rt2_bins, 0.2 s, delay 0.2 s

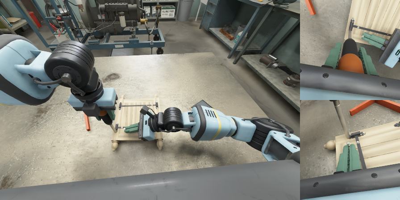R 398 75 813, 8 88 -47, 100 -9 0, 2. L 400 132 936, 0 1 -100, -5 -100 -1, 37. Base. Head -5 52. Camera 199 -7 1270, 62 -5 -79, -9 -100 0

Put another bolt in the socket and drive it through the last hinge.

0 128 128 126 128 128 128 255 128 128 128 128 128 128 255 128 128 128 128 128
